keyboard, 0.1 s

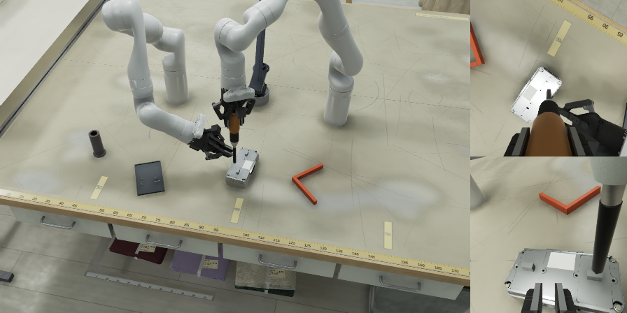R -44 1228 1209, 80 60 4, -10 20 -97, 12. L -13 1036 1156, 0 100 0, -96 1 -27, 36. Camera 1328, -1 72 69, 100 1 0

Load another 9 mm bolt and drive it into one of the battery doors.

R> d8 f7 s2 e1 j1 x1 L> d1 f7 s5 x36
